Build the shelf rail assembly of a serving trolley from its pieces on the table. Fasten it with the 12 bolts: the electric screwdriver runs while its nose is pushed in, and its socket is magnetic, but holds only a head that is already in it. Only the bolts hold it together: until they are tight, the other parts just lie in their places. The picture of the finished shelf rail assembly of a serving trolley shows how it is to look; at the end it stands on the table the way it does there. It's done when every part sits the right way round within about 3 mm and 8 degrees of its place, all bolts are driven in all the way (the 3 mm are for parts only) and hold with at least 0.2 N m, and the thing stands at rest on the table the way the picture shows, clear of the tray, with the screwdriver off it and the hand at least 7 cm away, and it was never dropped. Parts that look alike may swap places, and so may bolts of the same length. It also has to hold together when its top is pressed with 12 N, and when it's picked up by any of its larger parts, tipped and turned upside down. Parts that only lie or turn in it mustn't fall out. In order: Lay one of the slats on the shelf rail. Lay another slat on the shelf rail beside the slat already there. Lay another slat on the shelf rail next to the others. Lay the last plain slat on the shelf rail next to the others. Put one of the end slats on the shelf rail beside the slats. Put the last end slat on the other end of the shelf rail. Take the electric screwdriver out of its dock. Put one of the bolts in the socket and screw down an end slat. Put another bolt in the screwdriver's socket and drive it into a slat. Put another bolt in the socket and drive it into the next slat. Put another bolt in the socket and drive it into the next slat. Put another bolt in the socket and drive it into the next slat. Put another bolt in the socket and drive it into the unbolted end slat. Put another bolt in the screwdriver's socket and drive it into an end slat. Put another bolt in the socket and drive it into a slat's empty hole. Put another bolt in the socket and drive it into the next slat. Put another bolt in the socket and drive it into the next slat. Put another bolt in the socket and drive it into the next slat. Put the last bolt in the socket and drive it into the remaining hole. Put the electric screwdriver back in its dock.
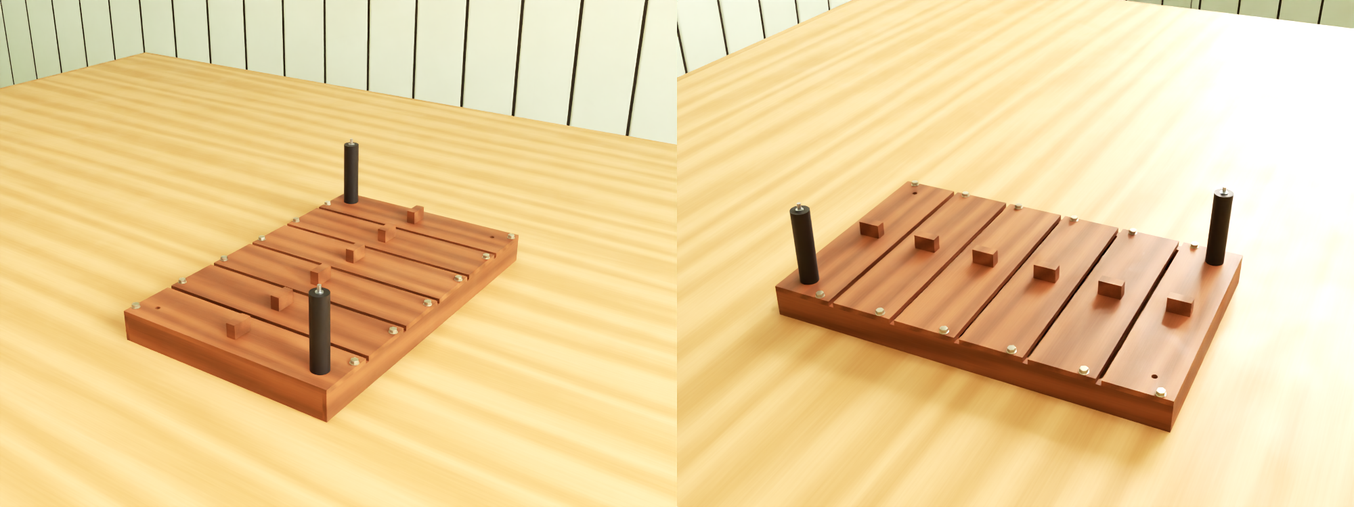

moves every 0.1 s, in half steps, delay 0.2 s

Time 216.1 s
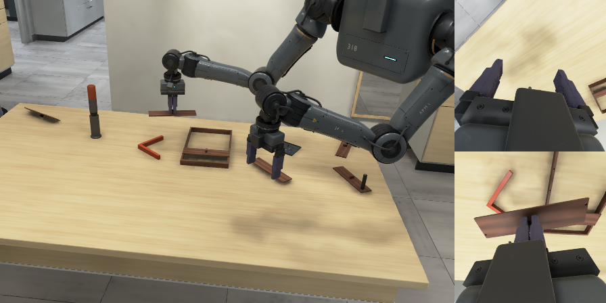C528 R457680663500600499599501517007e542634639 L536660523499600500437500578094e621634524

R594522509502518498500
R591524507500518500500
R581530507500516500500
R569538504500512498500
R547546505500508498500
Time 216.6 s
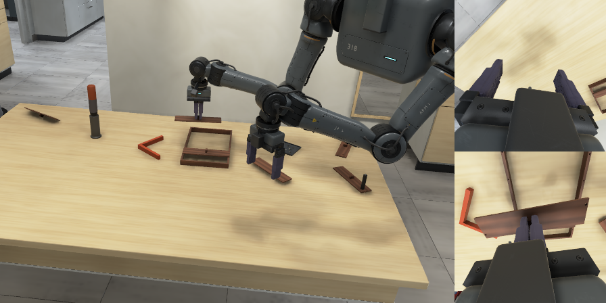C528 R484687666499600500600501500007e566644634 L536660523499600500437500578094e621634524

R529554503
R514556502500502500500
R502550502
R498534500
R498518500
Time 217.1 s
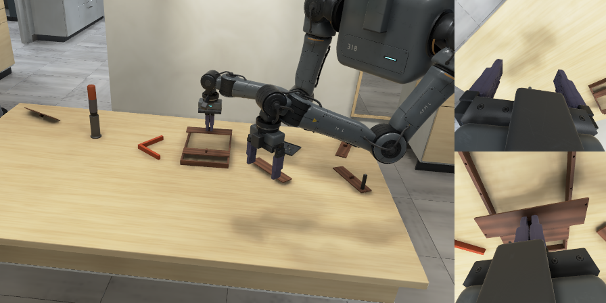C528 R493701667501600499600499494007e577646632 L536660523499600500437500578094e621634524

R500508500
hold
hold
hold
R500500500
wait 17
R500500498
R499502494
R500504484
